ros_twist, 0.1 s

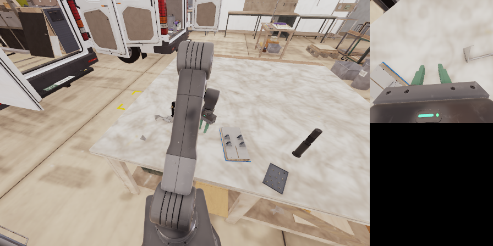R 512 -202 106, -17 21 -96, 79 62 0, 34. Base. Camera -86 -13 736, 73 -10 -68, -13 -99 0

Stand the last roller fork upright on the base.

twist: {linear: {x: 0.026, y: 0.235, z: -0.010}, angular: {x: 0.22, y: 0.26, z: 1.05}}
gripper: {position: 0.034}
cmd_vel: {linear: {x: 0.000, y: 0.000}, angular: {z: 0.00}}
